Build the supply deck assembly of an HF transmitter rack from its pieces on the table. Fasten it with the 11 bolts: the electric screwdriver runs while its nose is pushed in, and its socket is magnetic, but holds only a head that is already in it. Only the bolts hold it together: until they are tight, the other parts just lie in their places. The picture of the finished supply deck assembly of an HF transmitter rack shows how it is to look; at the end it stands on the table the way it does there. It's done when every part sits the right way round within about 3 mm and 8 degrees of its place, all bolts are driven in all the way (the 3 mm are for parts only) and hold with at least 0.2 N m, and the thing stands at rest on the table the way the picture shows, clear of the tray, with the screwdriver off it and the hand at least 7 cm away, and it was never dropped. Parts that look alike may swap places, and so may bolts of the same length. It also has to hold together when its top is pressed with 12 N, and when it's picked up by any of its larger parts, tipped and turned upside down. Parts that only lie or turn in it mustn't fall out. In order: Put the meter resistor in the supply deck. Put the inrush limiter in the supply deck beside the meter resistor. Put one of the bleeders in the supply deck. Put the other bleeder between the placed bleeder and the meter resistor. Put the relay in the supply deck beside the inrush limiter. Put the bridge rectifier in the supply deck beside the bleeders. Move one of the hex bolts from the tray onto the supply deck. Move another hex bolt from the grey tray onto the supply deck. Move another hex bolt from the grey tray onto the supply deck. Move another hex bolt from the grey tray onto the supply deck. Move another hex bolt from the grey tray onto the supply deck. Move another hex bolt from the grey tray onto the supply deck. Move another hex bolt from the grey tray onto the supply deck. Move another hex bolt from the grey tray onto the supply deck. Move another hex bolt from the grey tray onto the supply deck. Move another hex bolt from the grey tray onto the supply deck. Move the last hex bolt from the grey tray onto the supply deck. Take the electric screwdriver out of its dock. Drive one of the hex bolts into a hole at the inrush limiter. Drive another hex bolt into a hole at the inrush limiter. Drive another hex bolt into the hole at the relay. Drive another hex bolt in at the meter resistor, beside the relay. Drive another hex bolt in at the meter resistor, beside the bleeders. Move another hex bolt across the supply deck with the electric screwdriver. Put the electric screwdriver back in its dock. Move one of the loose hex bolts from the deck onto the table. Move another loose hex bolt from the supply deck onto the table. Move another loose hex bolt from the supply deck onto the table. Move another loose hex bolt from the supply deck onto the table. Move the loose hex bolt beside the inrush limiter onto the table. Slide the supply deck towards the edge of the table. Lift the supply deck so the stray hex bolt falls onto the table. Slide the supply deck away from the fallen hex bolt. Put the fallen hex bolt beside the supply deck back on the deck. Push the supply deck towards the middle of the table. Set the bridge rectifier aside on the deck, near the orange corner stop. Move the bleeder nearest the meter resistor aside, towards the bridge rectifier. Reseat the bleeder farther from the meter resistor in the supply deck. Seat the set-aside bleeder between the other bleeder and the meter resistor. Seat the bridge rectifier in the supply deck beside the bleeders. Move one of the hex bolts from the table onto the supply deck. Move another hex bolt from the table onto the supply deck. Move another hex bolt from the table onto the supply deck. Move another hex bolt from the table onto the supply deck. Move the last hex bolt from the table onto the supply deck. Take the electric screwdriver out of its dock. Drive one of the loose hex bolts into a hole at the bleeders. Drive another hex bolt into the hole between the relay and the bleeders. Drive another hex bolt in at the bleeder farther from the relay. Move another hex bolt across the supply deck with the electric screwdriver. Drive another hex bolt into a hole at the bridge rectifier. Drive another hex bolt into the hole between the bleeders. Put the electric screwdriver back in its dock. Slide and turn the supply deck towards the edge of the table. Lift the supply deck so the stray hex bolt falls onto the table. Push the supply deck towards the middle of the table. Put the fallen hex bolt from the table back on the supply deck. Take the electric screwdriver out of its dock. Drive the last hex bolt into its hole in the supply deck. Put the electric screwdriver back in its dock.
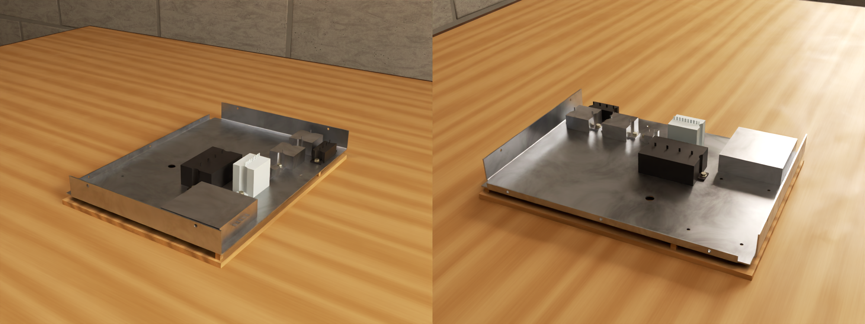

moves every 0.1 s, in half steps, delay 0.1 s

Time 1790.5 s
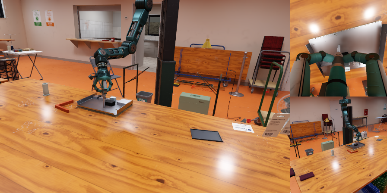C520 R440597522501600501462500593025t500479635i517510634m482510634e473530589

Ri490505497m516482480
Ri490505497m516482480
Ri490505497m516482480
Ri490505497m516482480
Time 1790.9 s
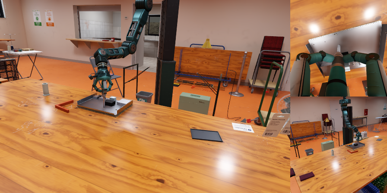C520 R440597522501600500462500593025t500479635i517510634m482510634e473530590

Ri490505497m516482480
Ri490505497m516482480
Ri490505497m516482480
Ri490505497m516482480
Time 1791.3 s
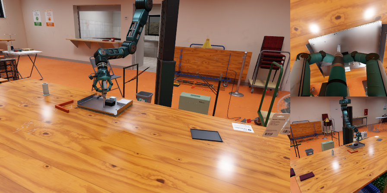C520 R440597522501600500462500593025t500479635i517510634m482510634e473530590

Ri490505497m516482480
Ri490505497m516482480
Ri490505497m516482480
Ri490505497m516482480
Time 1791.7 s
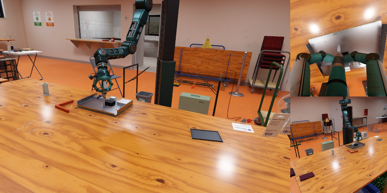C520 R440597522501600500462500593025t500479635i517510634m482510634e473530590

Ri490505497m516482480
Ri490505497m516482480
Ri490505497m516482480
Ri490505497m516482480
Ri490505497m516482480
